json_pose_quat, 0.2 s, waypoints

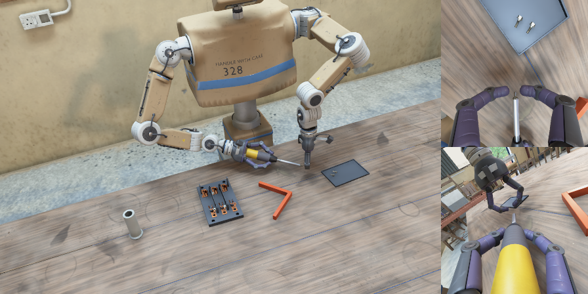R 275 -6 49, 48 84 -25, 68 -54 -50, 26, tips 0 -22 146, 0 21 146. L 349 123 30, 0 0 -100, 87 -50 0, 16, tips 0 17 130, 0 -16 131. Base. Camera 1372 -416 1025, -78 16 -61, 29 95 -12
{"right": {"position": [0.275, -0.006, 0.049], "rotation": [0.435, -0.766, -0.200, -0.429], "gripper": 0.026, "thumb": [0.000, -0.022, 0.146], "index": [0.000, 0.021, 0.146]}, "left": {"position": [0.349, 0.123, 0.030], "rotation": [0.001, 0.866, 0.500, 0.000], "gripper": 0.016, "thumb": [0.000, 0.017, 0.130], "index": [0.000, -0.016, 0.131]}, "base": [0.000, 0.000, 0.000]}

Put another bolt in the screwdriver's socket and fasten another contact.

{"right": {"position": [0.273, -0.011, 0.059], "gripper": 0.011, "thumb": [0.000, 0.000, 0.138], "index": [0.000, -0.012, 0.129]}, "left": {"position": [0.349, 0.123, 0.032], "rotation": [0.000, 0.866, 0.500, 0.000]}}
